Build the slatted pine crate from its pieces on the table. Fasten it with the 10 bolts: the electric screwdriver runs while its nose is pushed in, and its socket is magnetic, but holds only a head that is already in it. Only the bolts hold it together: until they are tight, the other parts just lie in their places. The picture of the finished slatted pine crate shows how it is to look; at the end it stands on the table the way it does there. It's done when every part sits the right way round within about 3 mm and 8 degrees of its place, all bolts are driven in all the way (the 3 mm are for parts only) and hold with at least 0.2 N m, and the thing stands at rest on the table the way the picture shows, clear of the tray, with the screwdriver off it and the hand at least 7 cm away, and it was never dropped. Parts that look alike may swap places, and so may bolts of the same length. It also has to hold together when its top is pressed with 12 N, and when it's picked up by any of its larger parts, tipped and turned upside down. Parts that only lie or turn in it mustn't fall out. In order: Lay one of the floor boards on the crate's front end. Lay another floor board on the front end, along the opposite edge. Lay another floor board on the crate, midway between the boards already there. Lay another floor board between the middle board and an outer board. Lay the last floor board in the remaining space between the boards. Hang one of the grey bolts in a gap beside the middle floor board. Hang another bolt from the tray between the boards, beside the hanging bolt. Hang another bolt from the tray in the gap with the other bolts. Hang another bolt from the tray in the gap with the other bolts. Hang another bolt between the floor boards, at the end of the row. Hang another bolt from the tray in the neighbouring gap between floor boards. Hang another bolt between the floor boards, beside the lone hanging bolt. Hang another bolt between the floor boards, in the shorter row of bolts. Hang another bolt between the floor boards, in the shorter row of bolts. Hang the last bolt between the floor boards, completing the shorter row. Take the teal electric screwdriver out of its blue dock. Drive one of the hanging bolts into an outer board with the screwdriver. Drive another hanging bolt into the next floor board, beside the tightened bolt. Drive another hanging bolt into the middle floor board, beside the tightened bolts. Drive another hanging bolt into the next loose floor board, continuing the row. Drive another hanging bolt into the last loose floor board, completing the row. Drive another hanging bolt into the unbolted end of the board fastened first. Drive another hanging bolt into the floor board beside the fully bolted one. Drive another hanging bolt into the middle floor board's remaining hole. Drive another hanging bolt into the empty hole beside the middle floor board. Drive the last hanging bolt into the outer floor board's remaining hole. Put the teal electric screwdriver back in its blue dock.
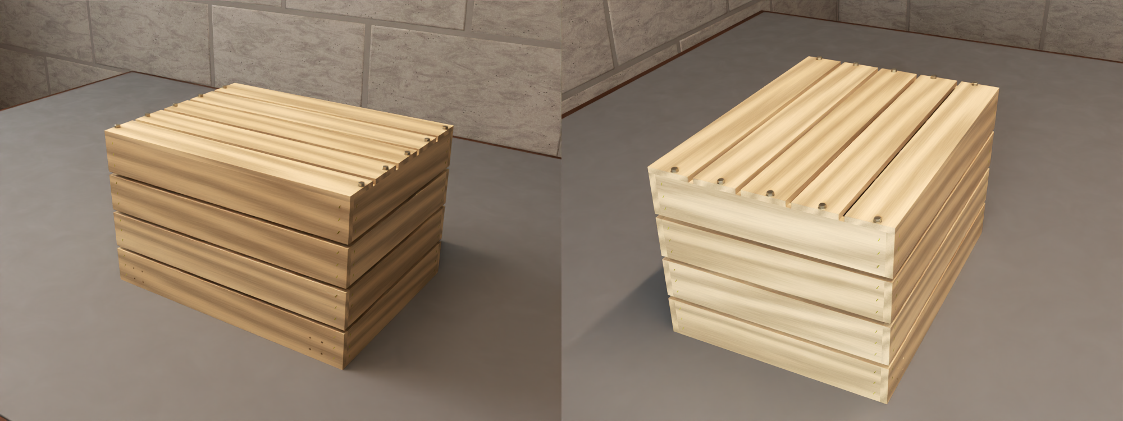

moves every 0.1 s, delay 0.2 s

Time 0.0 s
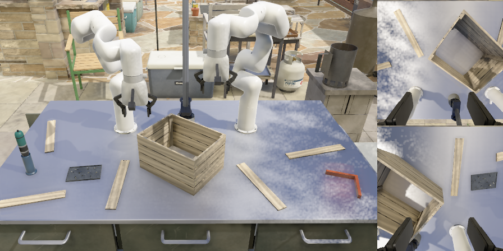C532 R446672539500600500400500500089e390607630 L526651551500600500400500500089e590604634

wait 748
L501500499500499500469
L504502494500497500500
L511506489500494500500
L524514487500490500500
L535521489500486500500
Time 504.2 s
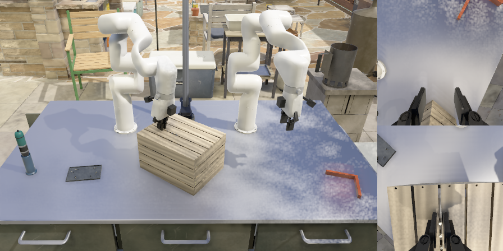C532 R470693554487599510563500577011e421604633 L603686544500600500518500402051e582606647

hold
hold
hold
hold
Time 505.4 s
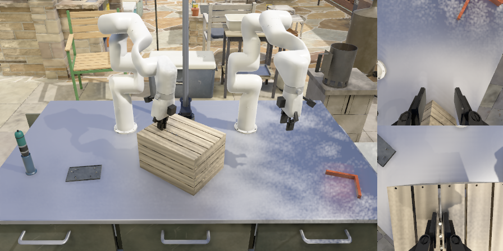C532 R470693554487599510563500577011e421604633 L603686544500600500518500402051e582606647

hold
hold
hold
hold
hold
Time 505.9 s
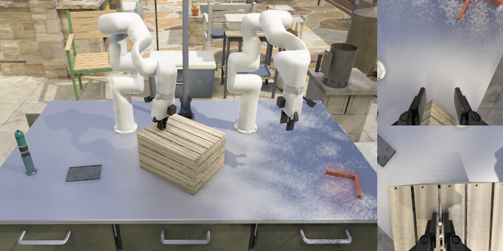C532 R470693554487599510563500577011e421604633 L603686544500600500518500402051e582606647

hold
hold
hold
hold
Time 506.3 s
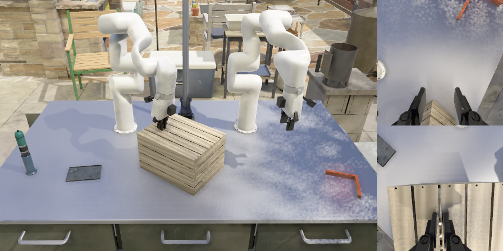C532 R470693554487599510563500577011e421604633 L603686544500600500518500402051e582606647

hold
hold
hold
hold
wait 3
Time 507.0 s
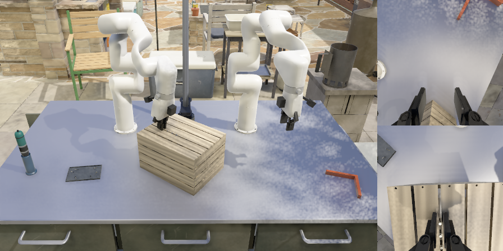C532 R470693554487599510563500577011e421604633 L603686544500600500518500402051e582606647

hold
hold
hold
hold
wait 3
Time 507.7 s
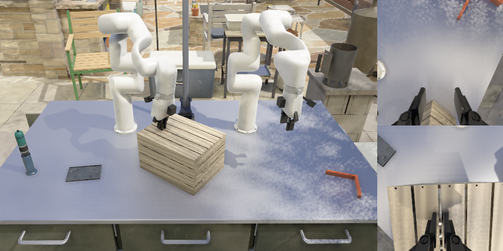C532 R470693554487599510563500577011e421604633 L603686544500600500518500402051e582606647

hold
hold
hold
hold
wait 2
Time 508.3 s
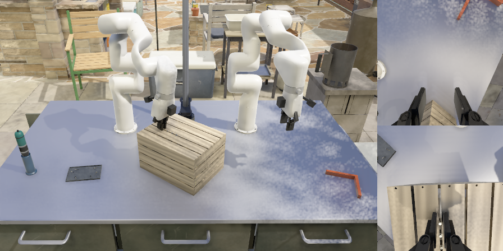C532 R470693554487599510563500577011e421604633 L603686544500600500518500402051e582606647

hold
hold
hold
hold
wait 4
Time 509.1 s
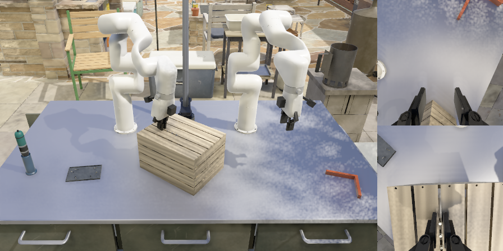C532 R470693554487599510563500577011e421604633 L603686544500600500518500402051e582606647

hold
hold
hold
hold
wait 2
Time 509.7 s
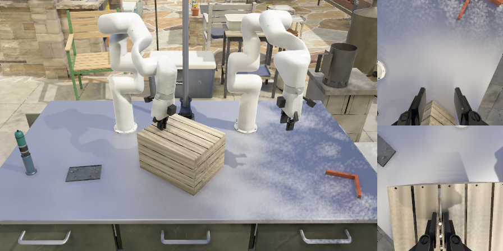C532 R470693554487599510563500577011e421604633 L603686544500600500518500402051e582606647

hold
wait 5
R500497500
R499492500
R494484499500500500503
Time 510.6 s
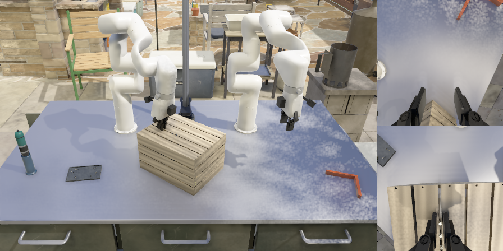C532 R470693554487599511563500577011e421604633 L603686544500600500518500402051e582606647

R484476497501499501503
R471477493502499502503
R458488490502499502496e502501510
R450501490502499502500
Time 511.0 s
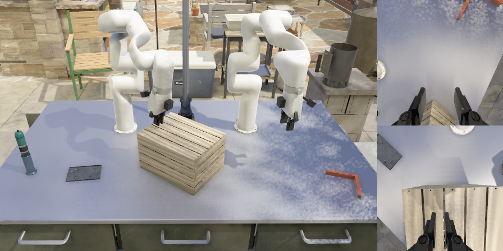C532 R465685553486598511562500578014e421604636 L603686544500600500518500402051e582606647

R447508491502499503500
R447512491502499503506
R447514491501499503500
R447516491501499503500
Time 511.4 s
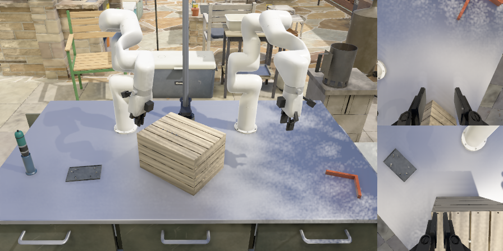C532 R443686549482597514561500579010e421605639 L603686544500600500518500402051e582606647

R448518491501499502500
R449520490501499502500
R451521490501498503500
R451523490501498503500
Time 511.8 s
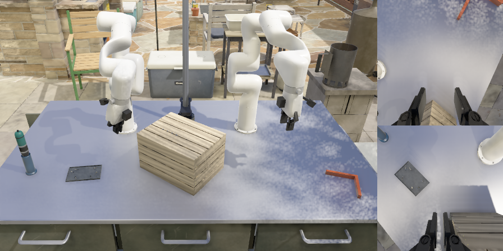C532 R420693545479597515560500580010e420604638 L603686544500600500518500402051e582606647

R452523489501499503500
R454525491501499503500
R455526493501499502500
R456528494501499502500
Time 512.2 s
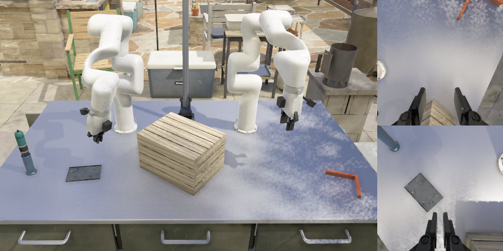C532 R399703541475595518558500581010e417603630 L603686544500600500518500402051e582606647

R457531494501498503500
R459534493501498503500
R462536491501499503500
R469537491500499502500
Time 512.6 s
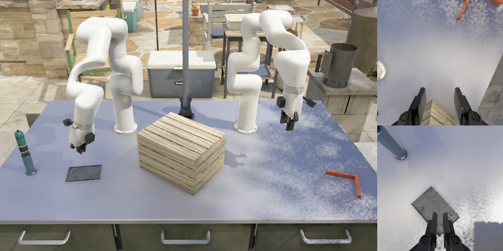C532 R380716538472594520557499582010e412604619 L603686544500600500518500402051e582606647

R478536495500499502500
R487529498500499502500
R496519499
R500510498
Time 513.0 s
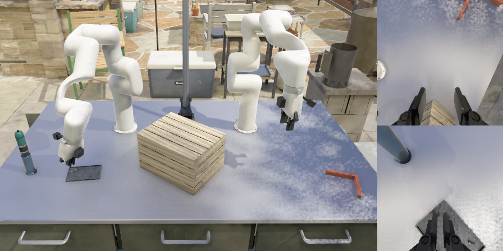C532 R367731536470593522556499583010e404608605 L603686544500600500518500402051e582606647

R502505499
hold
hold
hold
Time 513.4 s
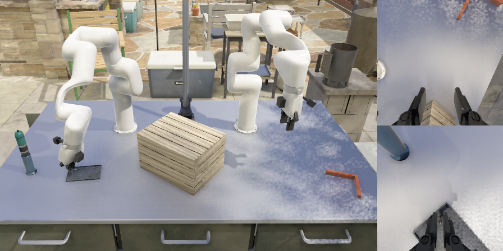C532 R367735536469593521556500583010e402610601 L603686544500600500518500402051e582606647

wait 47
R499502499
R499505499
R500507500
R500507500
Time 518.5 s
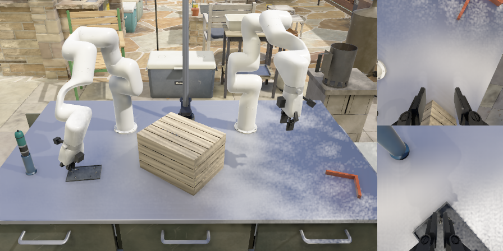C532 R367736535469593521556500583010e402610601 L603686544500600500518500402051e582606647

R500505500
R500503501
R501502500
R501503500
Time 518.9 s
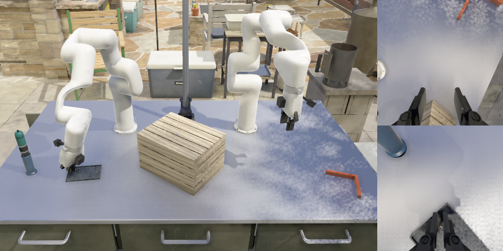C532 R367739535469593521556500583010e401611599 L603686544500600500518500402051e582606647

R500502500
R499501500
R499501500500500500495
R499501500500500500495
R499501500500500500495
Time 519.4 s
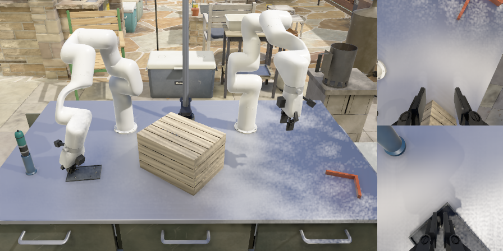C532 R367739536469593521556500583010e401611598 L603686544500600500518500402051e582606647

hold
hold
hold
hold
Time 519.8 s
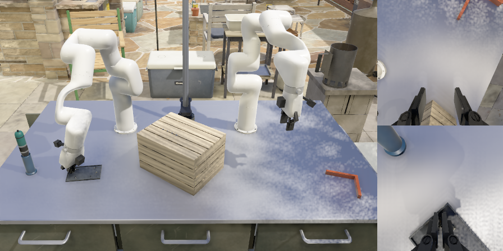C532 R367739535469593521556500583006e401611598 L603686544500600500518500402051e582606647

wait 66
R501497501
R501490501
R508480500
R519472503
R531468505499500499500
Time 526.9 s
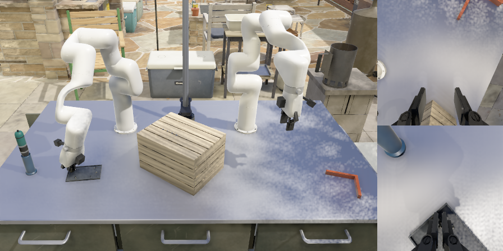C532 R367738536469593521556500583006e402610600 L603686544500600500518500402051e582606647

R537468507499501499500
R541469509
R541469508500501499500
R539471510
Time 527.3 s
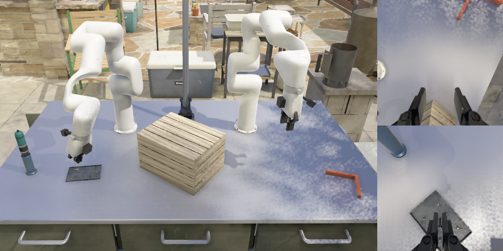C532 R379725538470593519556501583006e409605611 L603686544500600500518500402051e582606647

R541471512500501499500
R543472511500501499500
R541473509500502498500
R543473509
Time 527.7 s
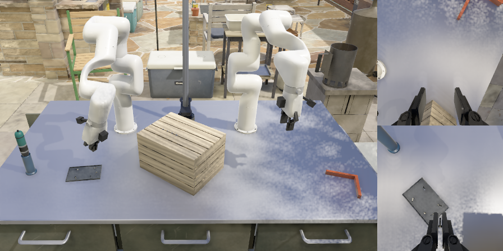C532 R397712542471594519557501582006e416603625 L603686544500600500518500402051e582606647

R546472510500501499500e509501517
R546474510500501499500
R544477509
R546478510500501498500
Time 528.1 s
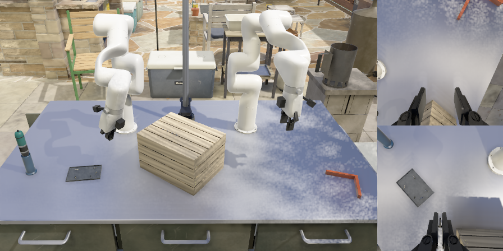C532 R416700546472594518558501581006e419604634 L603686544500600500518500402051e582606647

R547476511
R547477511500501499500
R549480510500501499500
R550486510
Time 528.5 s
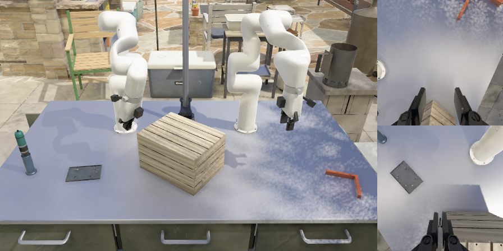C532 R435690551474595518559501581006e421604639 L603686544500600500518500402051e582606647

R551491511501501499500
R542502509500502499500
R531513506
R516518503500501499500
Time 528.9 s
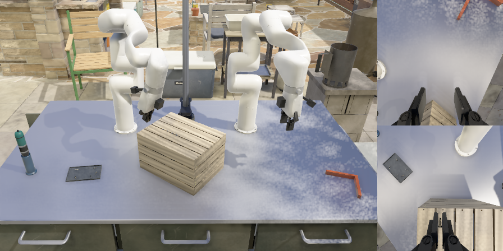C532 R456683555475595518560501580006e421604636 L603686544500600500518500402051e582606647

R506514502
R500507500500500499500
hold
hold
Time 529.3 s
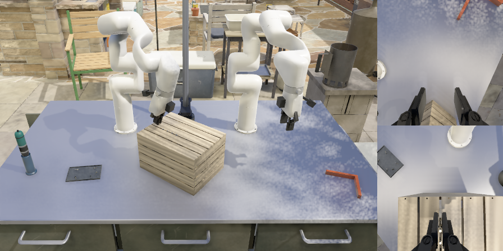C532 R465689557476596517561501579006e421604631 L603686544500600500518500402051e582606647

R500500499
hold
hold
hold
hold
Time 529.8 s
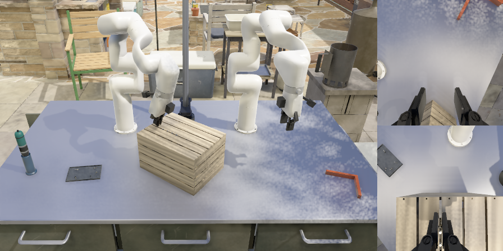C532 R465690557477596518561500579006e421604631 L603686544500600500518500402051e582606647

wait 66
R500501500
R500506500
R500509501
R500506501
R501502500
hold
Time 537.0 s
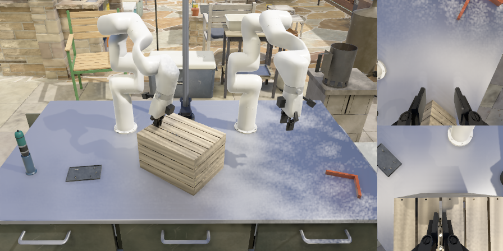C532 R465692557477596518561500579006e421604631 L603686544500600500518500402051e582606647

R500501501500500500505
hold
R500500500
hold
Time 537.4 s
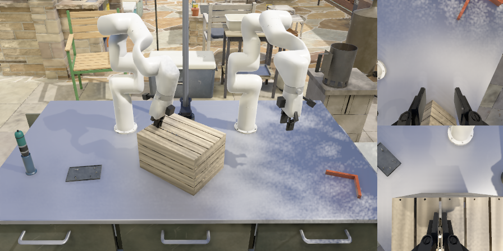C532 R465693557477596518561500579006e421604630 L603686544500600500518500402051e582606647

hold
hold
hold
hold
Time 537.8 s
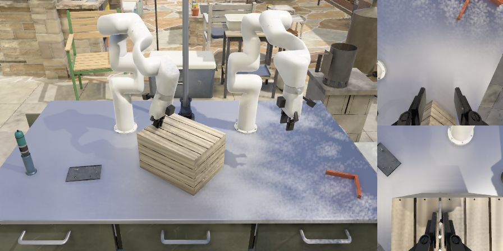C532 R465693557477596518561500579011e421604631 L603686544500600500518500402051e582606647

hold
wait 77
R500497500
R500491499
R492483497500498500500
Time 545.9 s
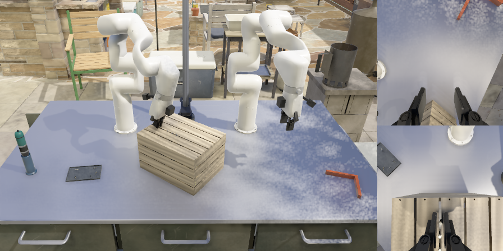C532 R465693557477596518561500579011e421604631 L603686544500600500518500402051e582606647

R479478495500496499500
R464481491500495499500
R453492490500494499500
R448504490500494500500e501503519
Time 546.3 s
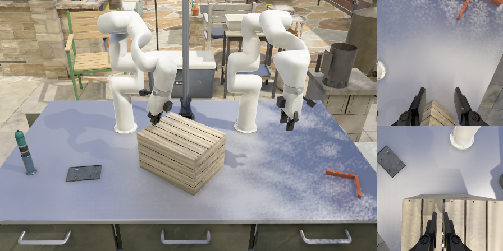C532 R461686556477596517559500581011e421604634 L603686544500600500517500402051e582606647

R446509490499493500500
R445515490500493500500
R447519489500493499500
R448521489499493499500
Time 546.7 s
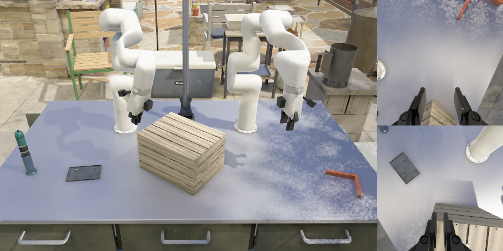C532 R439686552476596514550500586011e421605642 L603686544500600500518500402051e582606647

R448523490499494500500
R450524490499494500500
R449526490499493500500
R450527490499493500500
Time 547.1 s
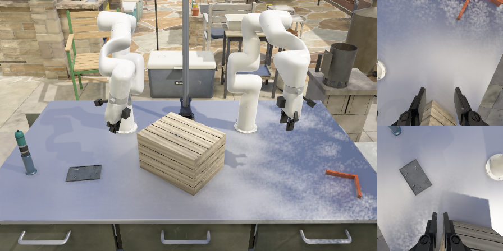C532 R416695547476596512542499591011e420605642 L603686544500600500518500402051e582606647

R451530491499493500500
R453533492499493501500
R454534492499493501500
R457538492499493500500
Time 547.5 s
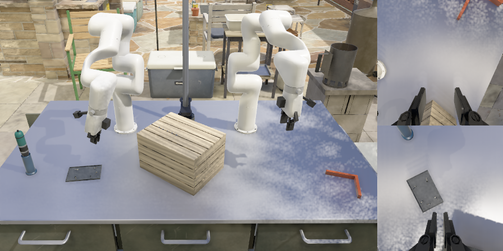C532 R394706544476597509532499595011e417604635 L603686544500600500518500402051e582606647

R460542492499493500500
R469544494499493500500
R481540496498494501500
R491531498
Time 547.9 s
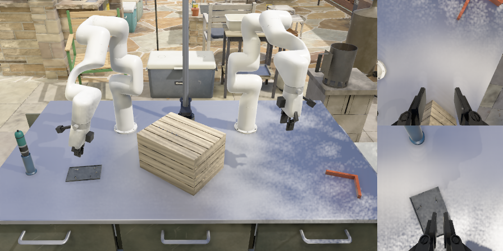C532 R375723540475597507522499597011e411604620 L603686544500600500518500402051e582606647

R498519499499499500500
R500508498
hold
hold
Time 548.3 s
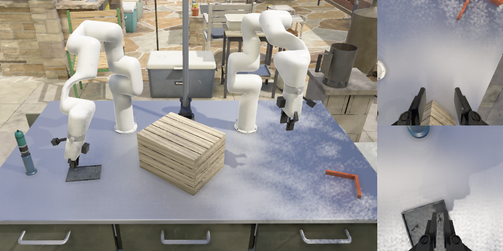C532 R370736540475597505517500599011e405606610 L603686544500600500518500402051e582606647

hold
hold
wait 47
R500502500
R501504500
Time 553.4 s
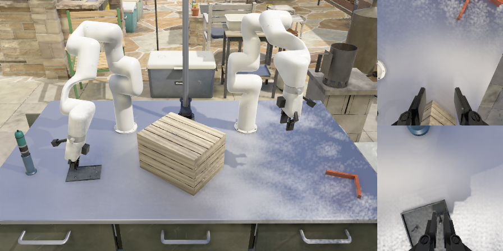C532 R370737539475597504517500599011e405606609 L603686544500600500518500402051e582606647

R501506501
R501507500
R500506500
hold
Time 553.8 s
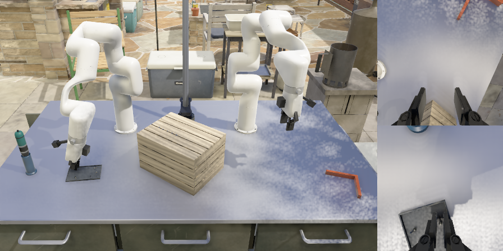C532 R370738540475597504517500599011e405607608 L603686544500600500518500402051e582606647

hold
R501501500
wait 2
R500501500500500500489
R500498500
hold
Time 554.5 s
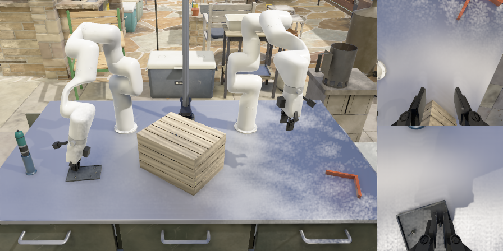C532 R370740539475597504517500599011e404607606 L603686544500600500518500402051e582606647

R500501499
hold
hold
hold
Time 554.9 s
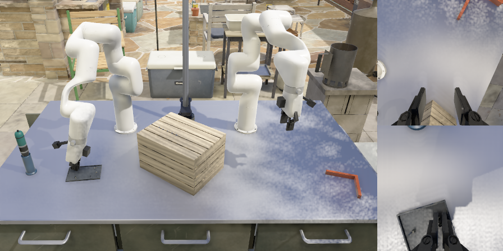C532 R371740539475597504517500599006e404607607 L603686544500600500518500402051e582606647

hold
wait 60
R500498500
R500492501
R502483501
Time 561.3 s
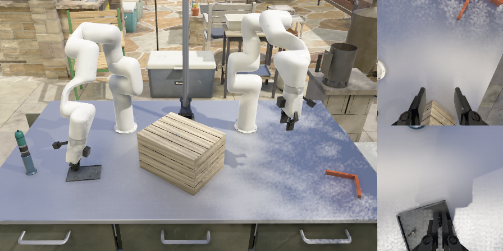C532 R370740539475597504517500599006e404607606 L603686544500600500518500402051e582606647

R510471501500503500500
R520462500500506499500
R530460498500507499500
R536461498500507499500
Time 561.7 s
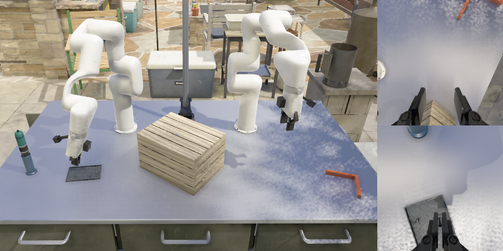C532 R373730540475597504520501598006e407605613 L603686544500600500518500402051e582606647

R543461496500507498500
R544463497500508498500
R545467498500508499500
R548468498500508499500
